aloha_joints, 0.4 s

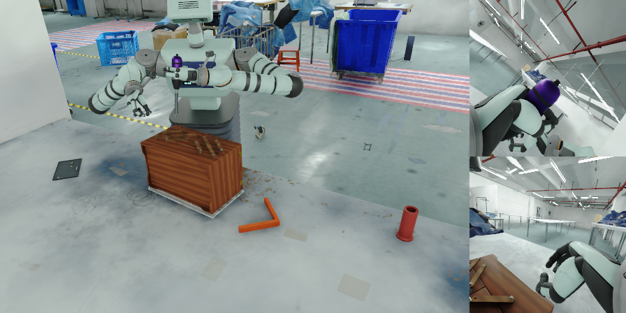R joints 66 42 -29 113 58 -86 109, 610 -65 285, 34 60 -72, 94 -22 26, 5, tips 15 27 91, 15 52 91, 5 37 62. L joints 77 58 -48 113 32 -6 143, 522 -13 424, -19 -97 12, -97 17 -17, 0, tips 11 -37 96, 17 -26 97, 5 -37 68. Torso joints 180. Base. Camera 1683 390 750, -86 -13 -49, -13 99 -4
[1.337, 1.017, -0.831, 1.971, 0.564, -0.105, 2.504, 0.00, 0.011, -0.037, 0.096, 0.017, -0.026, 0.097, 0.005, -0.037, 0.068, 1.149, 0.739, -0.498, 1.964, 1.017, -1.504, 1.898, 0.06, 0.015, 0.027, 0.091, 0.015, 0.052, 0.091, 0.005, 0.037, 0.062, 0.180, 0.000, 0.000, 0.000]

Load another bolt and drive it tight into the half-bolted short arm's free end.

[1.282, 0.962, -0.746, 1.947, 0.585, -0.429, 2.625, 0.00, 0.025, -0.053, 0.089, 0.021, -0.009, 0.083, 0.005, -0.036, 0.062, 1.150, 0.740, -0.497, 1.966, 1.019, -1.507, 1.900, 0.06, 0.014, 0.027, 0.091, 0.015, 0.052, 0.091, 0.005, 0.037, 0.062, 0.179, 0.000, 0.000, 0.000]
